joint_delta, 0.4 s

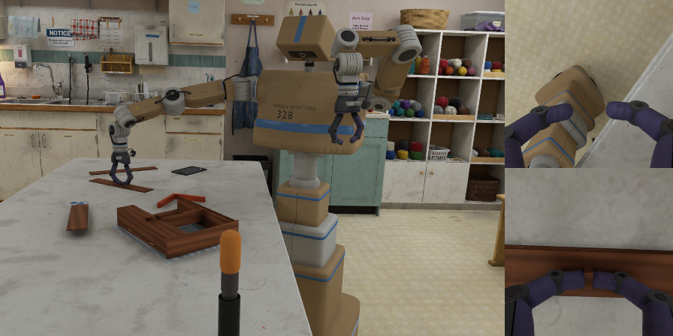R joints 80 55 -129 23 -59 41 -14, 325 -689 2, 0 1 -100, 8 100 1, 3, tips 0 -10 129, 0 9 130. L joints 133 21 -117 89 -84 37 -62, 415 245 282, -1 5 -100, 84 -53 -4, 32, tips 0 25 131, 0 -24 131. Torso joints 455. Base. Camera 1745 515 506, -89 -39 -23, -40 91 3

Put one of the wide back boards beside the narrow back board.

R508502498501491498494497t500515490i500475482 L500501501502500499501501t500500500i500500500
